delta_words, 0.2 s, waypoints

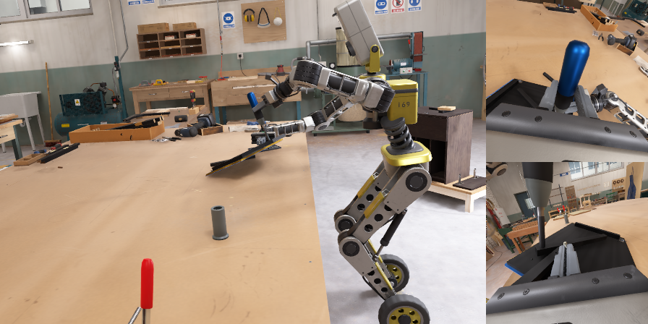R 41 422 1885, -22 0 -98, -98 0 22, 2. L 45 267 1881, -72 51 46, 54 0 84, 34. Base. Camera 521, -2 26 97, 100 8 0

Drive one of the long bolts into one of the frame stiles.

R right 0 open 2 L right 1 tipaway 0 close 34
